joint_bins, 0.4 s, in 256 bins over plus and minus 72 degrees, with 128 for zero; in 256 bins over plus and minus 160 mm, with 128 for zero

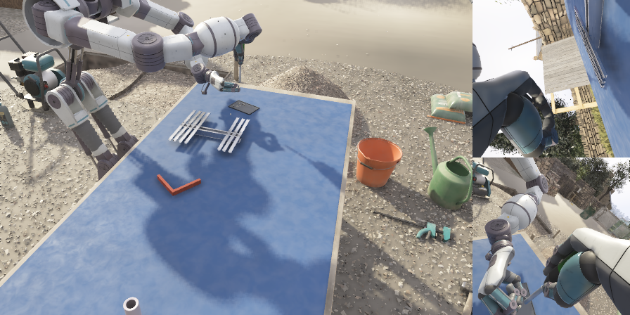R joints 103 12 -80 66 122 -73 -71, 742 186 319, -3 19 -98, -47 87 18, 14, tips 22 43 152, 34 74 154, 8 82 154. L joints 62 56 -77 112 -57 -40 46, 749 190 162, 95 25 -17, -29 92 -28, 0, tips 24 -50 133, 28 -65 135, 9 -54 84. Torso joints 496. Base. Camera 1220 -1434 968, -23 77 -59, 95 30 2

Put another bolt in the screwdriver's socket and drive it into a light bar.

128 128 126 128 129 129 127 0 128 128 128 128 128 128 128 128 128 128 128 128 128 128 128 128 1 128 128 128 128 128 128 128 128 128 128 128 128 128
